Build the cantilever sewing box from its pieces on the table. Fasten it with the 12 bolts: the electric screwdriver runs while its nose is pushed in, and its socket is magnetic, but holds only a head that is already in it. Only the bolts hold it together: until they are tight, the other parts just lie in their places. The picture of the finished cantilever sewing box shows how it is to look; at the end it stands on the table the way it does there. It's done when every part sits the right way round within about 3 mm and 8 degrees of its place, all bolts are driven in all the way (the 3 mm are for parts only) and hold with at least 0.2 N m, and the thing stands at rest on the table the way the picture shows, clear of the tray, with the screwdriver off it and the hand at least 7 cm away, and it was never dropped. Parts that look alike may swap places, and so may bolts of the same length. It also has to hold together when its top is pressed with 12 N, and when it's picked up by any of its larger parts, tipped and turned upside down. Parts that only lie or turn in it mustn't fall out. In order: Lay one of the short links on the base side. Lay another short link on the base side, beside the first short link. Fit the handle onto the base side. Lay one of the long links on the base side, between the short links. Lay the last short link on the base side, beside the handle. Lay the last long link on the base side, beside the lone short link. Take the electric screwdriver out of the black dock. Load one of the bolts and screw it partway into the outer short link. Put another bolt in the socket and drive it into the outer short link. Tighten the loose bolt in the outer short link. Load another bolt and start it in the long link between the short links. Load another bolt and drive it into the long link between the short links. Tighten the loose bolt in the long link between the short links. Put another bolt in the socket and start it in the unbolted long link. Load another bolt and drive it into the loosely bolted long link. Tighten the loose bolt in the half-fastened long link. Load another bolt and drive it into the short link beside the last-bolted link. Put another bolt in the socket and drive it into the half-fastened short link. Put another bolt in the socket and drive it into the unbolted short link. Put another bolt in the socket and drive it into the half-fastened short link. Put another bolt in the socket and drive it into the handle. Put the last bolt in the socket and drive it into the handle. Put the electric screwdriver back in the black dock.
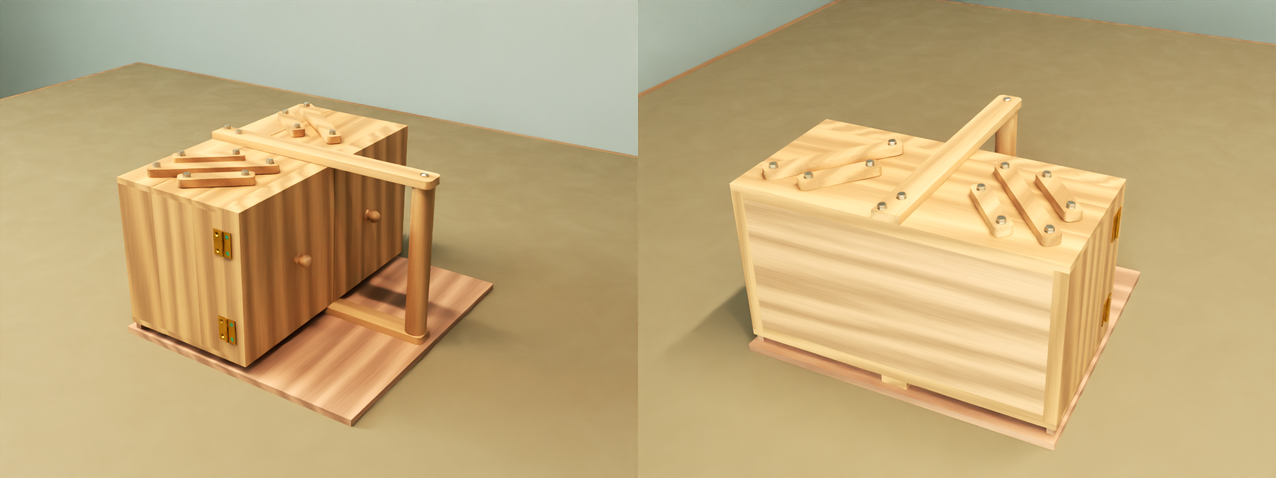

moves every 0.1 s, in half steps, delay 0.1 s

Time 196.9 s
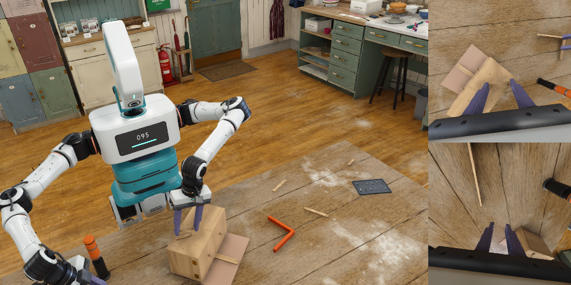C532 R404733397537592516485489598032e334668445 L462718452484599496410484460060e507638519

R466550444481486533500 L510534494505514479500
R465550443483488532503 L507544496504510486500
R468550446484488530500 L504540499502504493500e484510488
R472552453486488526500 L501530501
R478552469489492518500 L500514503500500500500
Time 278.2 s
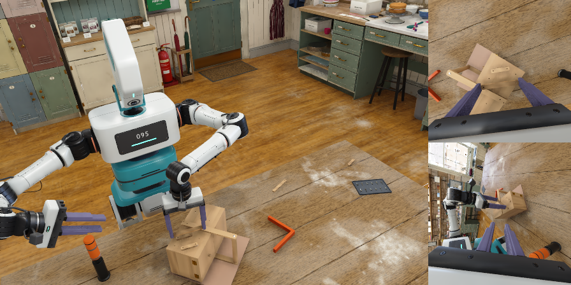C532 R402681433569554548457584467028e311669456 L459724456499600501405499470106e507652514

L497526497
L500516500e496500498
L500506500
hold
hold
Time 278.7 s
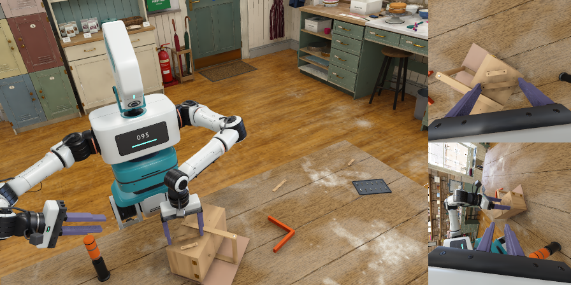C532 R402681433569554548457584467028e311670456 L458729456498600501405499470106e507653514

hold
hold
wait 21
L500502497499498499500
L503506495
L503508495
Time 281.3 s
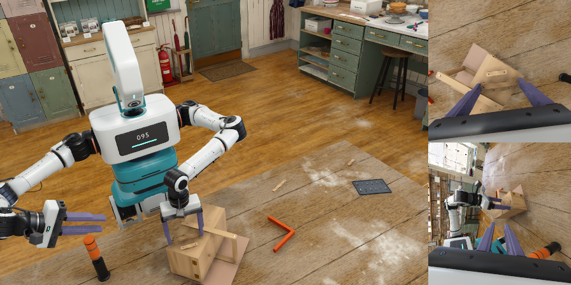C532 R402681433569554548457584467028e311670456 L459730455499600500405499469106e507653513

L502510493
L503510492499500499500
L503510495
L501510499
L501508501
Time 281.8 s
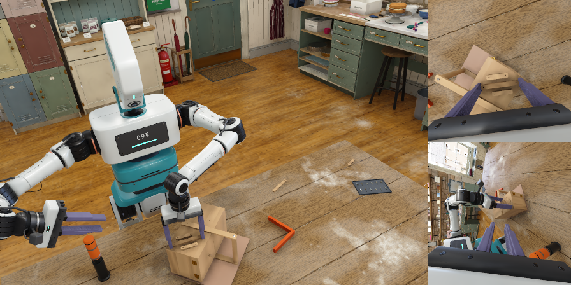C532 R402681433569554548457584467028e311670456 L459732454500600500405499469106e506654513

L501504501
L500502500
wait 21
L500502500500500500514
L500502500500500500508
hold
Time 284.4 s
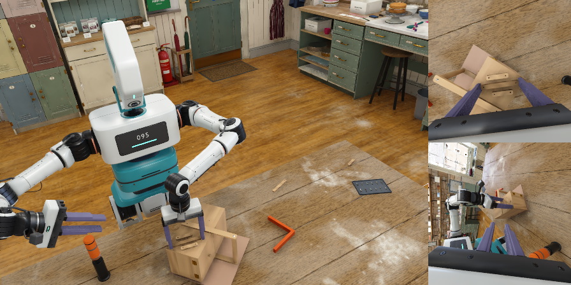C532 R402681433569554548457584467028e311670456 L459733454499600499405499469119e506655513

hold
hold
L500502500
L500496500
L500484500
L500472500
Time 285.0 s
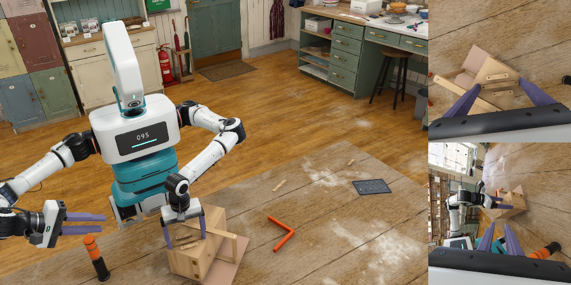C532 R402681433569554548457584467028e311670456 L459731454500600500405499469114e506654513

L500468500
L500470500
L500478500
L497486500
hold
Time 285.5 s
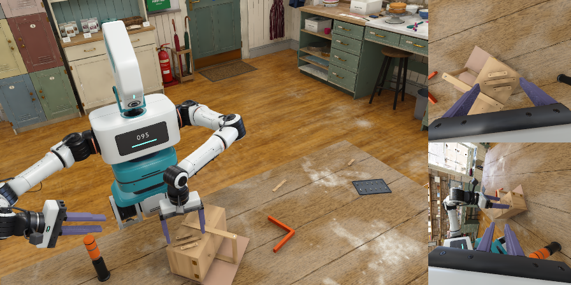C532 R402681433569554548457584467028e311670456 L459724454499600499405499469114e506651513

L500498500
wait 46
L501500501
L514498509
L532494517500498500500
L552492531500494500500
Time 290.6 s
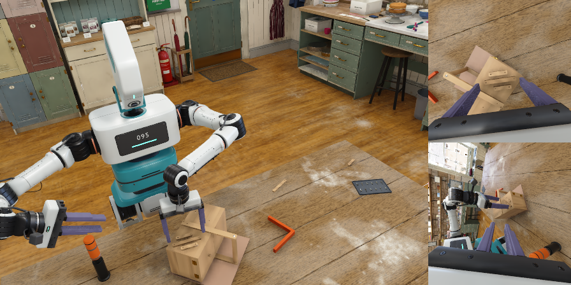C532 R402681433569554548457584467028e311670456 L461724455499600499405499469114e509650516

L568492544500494500500
L578492548501494499500
L579492550501492499500
L581492551501492499500
L581490551503494500500
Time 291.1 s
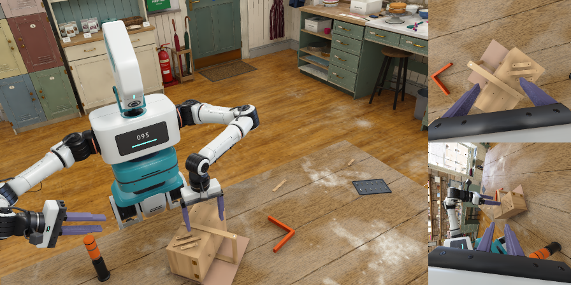C532 R402681433569554548457584467028e311670456 L481722468500600499407500462114e525649533

L581490551501494501500
L578492551500492500500e538498573
L572494548501492499500
L567494542501494499500
L556496533501496499500
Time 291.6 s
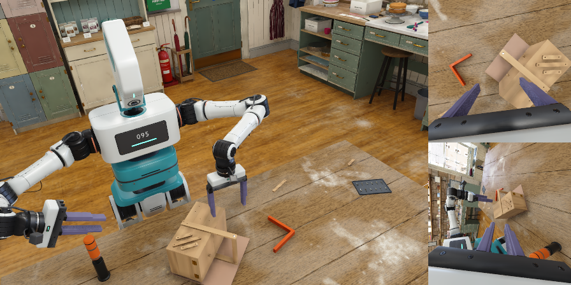C532 R402681433569554548457584467028e311670456 L502719482500600499410499456114e534650553

L545496527501496499500
L533496522
L520498514
L508498506
L503500503
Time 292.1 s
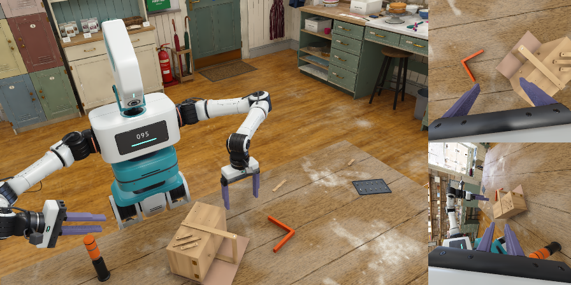C532 R402681433569554548457584467028e311670456 L512718488500600500411500455114e536651559

hold
hold
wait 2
B500500501
R503500500 L501500501500498500500 B499500505
R510500499500498500500 L505500509 B497500511
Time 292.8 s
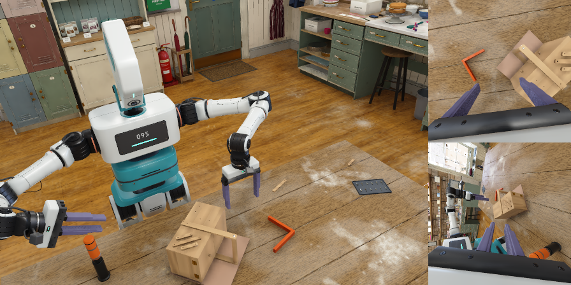C532 R403681433569554548457584467028e311670455 L512718489500600500412500453114e536651561

R517500501500496500500 L509500516500496500500 B495500518
R523500501500494500500 L513500521500494500500 B493500524
R525500501500494500500 L514500522500494500500 B492500531
R527500503500494500500 L513500523500494500500 B490500538
R525498504500494500500 L511500525500494500500 B488499544
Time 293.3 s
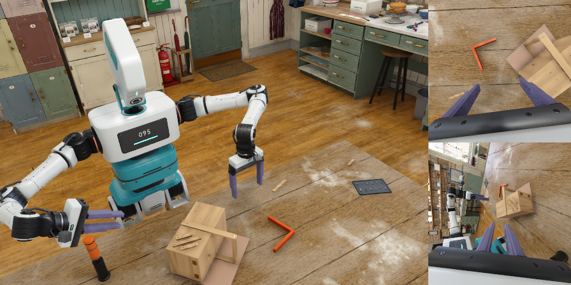C532 R420681438561554558463584461028e327670447 L520719509500600500420500441114e534652584

R524498506 L510498526500494500500 B487499549
R521500505500496500500 L507498523500494500500 B486499554
R522500507500494500500 L507500520 B484499559
R522500507 L509500522501496501500 B483499564
R519500510497496500500 L504498523500494500500 B482499569
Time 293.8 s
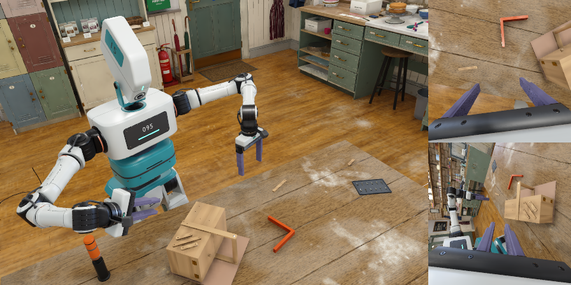C532 R447681454543554572475584453028e356670439 L524718549500600500438500421114e519653625

R518500508 L502500520500496500500 B481499572
R515500508500496500500 L502500517500498500500 B480499575
R509500508 L501500516500498500500 B479499578
R508500506500498500500 L499500511500496500500 B479498580
R507498507 L498500510 B478498581
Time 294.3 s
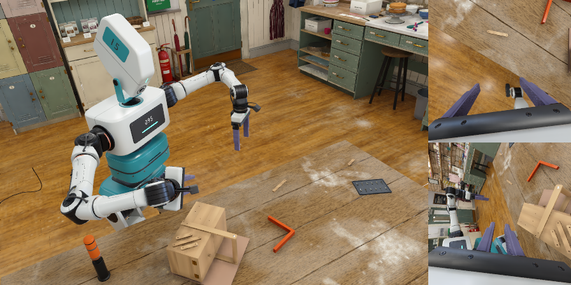C532 R472681484517554582491584446028e391670441 L514718599500600499467499406114e486655669

R504500504 L498500507 B478498582
R503500503500500500500 B478498583
R503500503 L498498504 B478498583
B479499582
L500500500 B479499581
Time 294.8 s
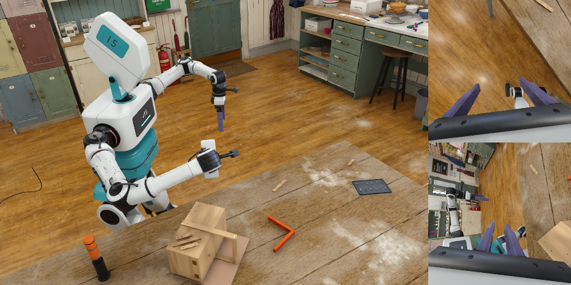C532 R486681521490554583509584446028e422670454 L488718643500600499499499400114e438655701

R497500497 L503500495 B479499579
R496500493 L505500493 B480498576
R496500490501502499500 L505500490 B481498573
R498502486 L506500489501502501500 B481499569
R497500487500504500500 L508500491501504501500 B482499565
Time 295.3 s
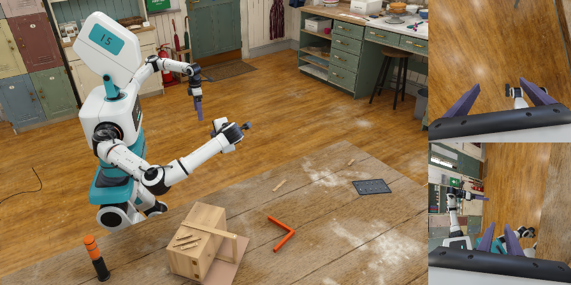C532 R486681553467554578524584452028e443671472 L455718672500600500527500404114e392654713

R497498487 L510500491500504500500 B484499561
R498500483500504500500 L513500488500504500500 B485499557
R500500482500504500500 L515500487500504500500 B487500552
R497500481500504500500 L515500487500504500500e516490494 B488500546
R498500480500506500500e484496476 L518500487500504500500 B489500539
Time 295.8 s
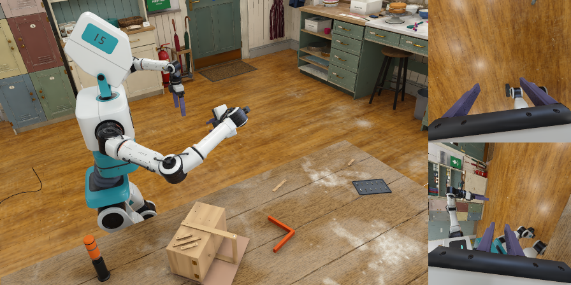C532 R481681573454554571532584456028e454671485 L430719685500600500543500410114e360653714

R500500476500506500500 L521498484500506500500 B491499533
R500500473500506500500 L521500484500506500500 B493499527
R503502473500506500500 L522502486500506500500 B495500521
R501500475500506500500 L522500486500506500500 B497500514
R499500474500506500500 L522500486500506500500 B498500507
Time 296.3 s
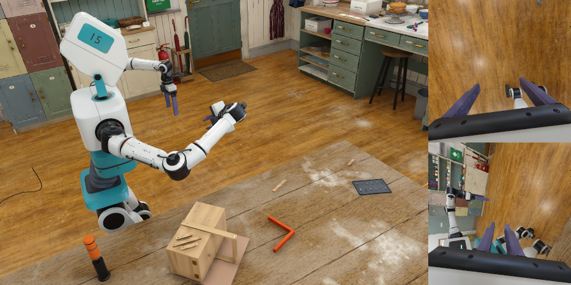C532 R478681577452554569534584457028e455670486 L422718686500600500547500412114e350651711

R500500473500504500500 L524500484500506500500 B501500501
R500500476500504500500 L521500487 B507500499
R501502486 L515500492500502500500 B514500500
B521500500
R501500499500500500500 L503502500 B528500500
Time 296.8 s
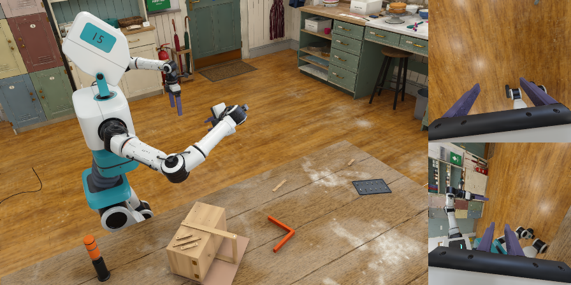C532 R482681574454554570532584456028e457670484 L431718686500600500544500410114e360650712

B535500500
B540500500
B546500500
B551500500
B556500499
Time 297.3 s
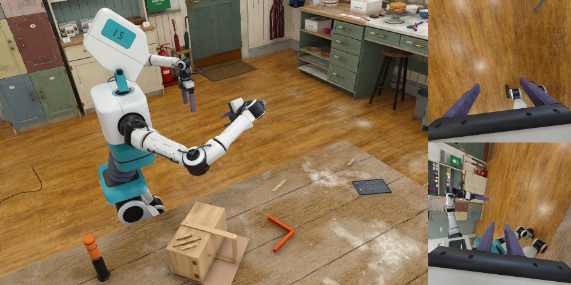C532 R504681584454554570532584456028e478670494 L452718696500600500544500410114e381650722

B559500499
B563500500
B566500500
B568500499
B570500499
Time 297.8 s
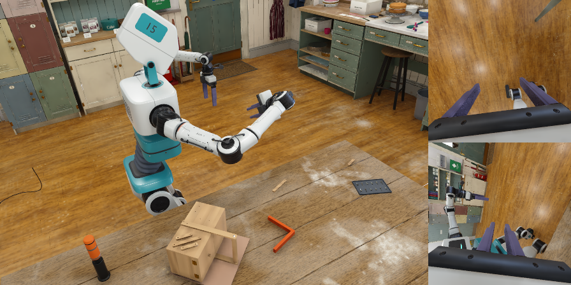C532 R536681599455554571532584456028e510670509 L484718711500600500544500410114e413650737

R500500500 B571500500
B571500500
B570500500
B569500499
B567500499
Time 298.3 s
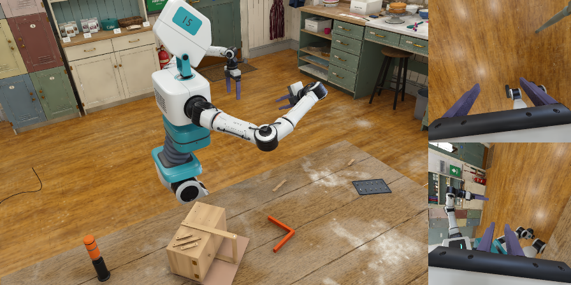C532 R571681616455554571532584456028e545670526 L520718728500600500544500410114e449650754

L501500499 B565500500
B562500500
B558500500
B553500499
L497498500 B548500499
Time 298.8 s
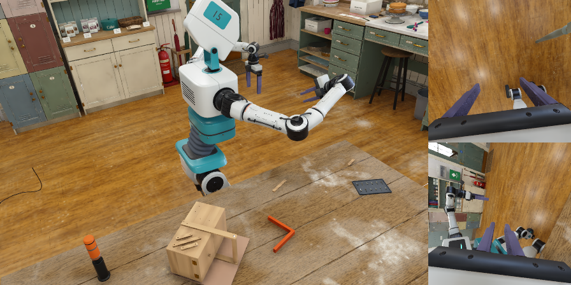C532 R602681630455554571532584456028e575670540 L550719742500600500543500410114e480650769

B543500500
B538500500
B531500500
B525500500
B518500500
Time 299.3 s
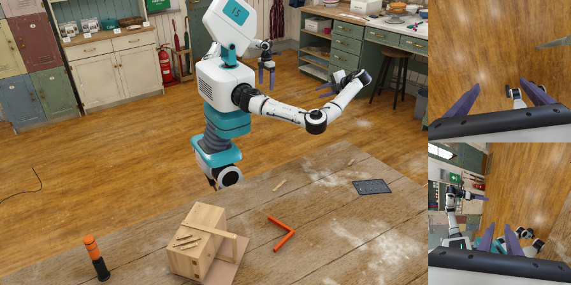C532 R619681639455554571532584456028e593670548 L568718750500600499543500410114e497650777

B511500500
hold
hold
hold
hold
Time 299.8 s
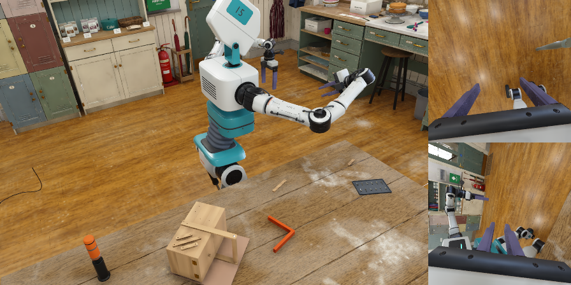C532 R621681640455554571532584456028e595670549 L570718751500600500543500410114e500650778

hold
hold
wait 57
R500500500500500500503
R504510496496502501500
R511524488487508503509
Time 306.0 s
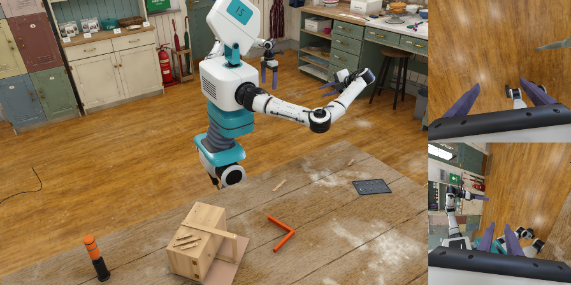C532 R622681640455555571532584456028e595670550 L570718751500600500543500410114e500650778

R520540480477514507500
R530556473467518508505
R536566471463522509500
R537570470461526508506
R535570467463528506500
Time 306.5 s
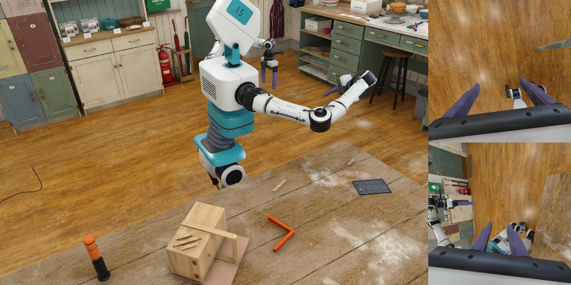C532 R629695633461570560517570430048e596670551 L570718751500600500543500410114e500650778

R535570464463530506506
R538568464463532504500
R537568467464532502506
R535568467466532501500
R535568467467534500506
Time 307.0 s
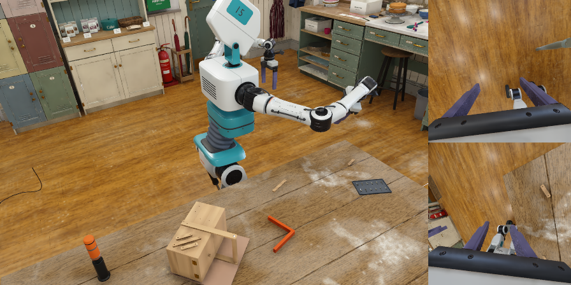C532 R639715624473586543490542410060e597670552 L570718751500600500543500410114e500650778

R536568465468534497500e504498504
R536568462468536497506
R538566464469536495500
R538568464471536494505
R536566465474536491500
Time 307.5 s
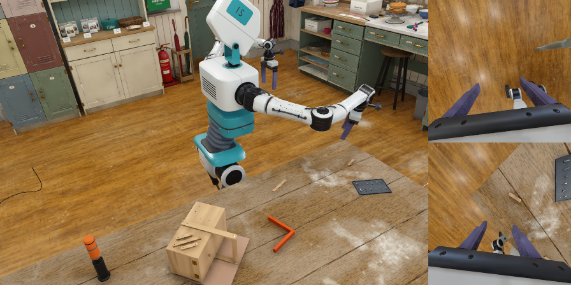C532 R649734614486597522459514410077e599672554 L570718751500600500543500410114e500651778

R536562465474536489505
R533564468477534489500
R529566472479530489500
R520564477485522492500
R509558486493512495500
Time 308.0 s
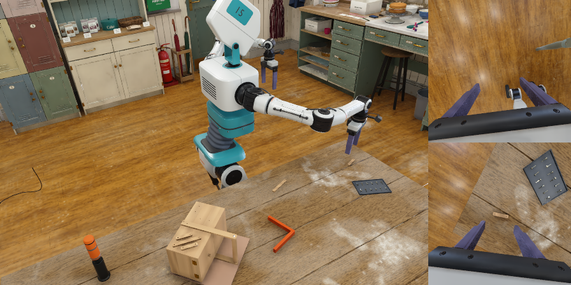C532 R658752605499600502433501425082e600676558 L570718751500600500543500410114e500651778

R504546496497506497500
R501532499
R499518501
hold
hold
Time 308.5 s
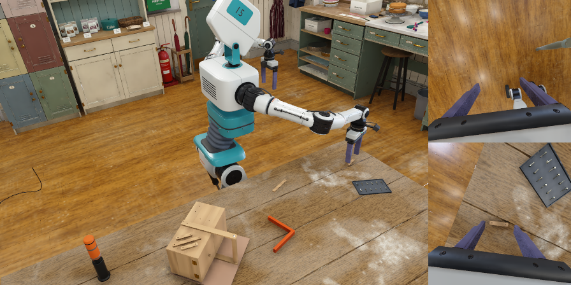C532 R659762604500600500430500428082e600679559 L570718751500600500543500410114e500651778

hold
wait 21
R500502500
R500506500
R500510500
R501512501500498500500
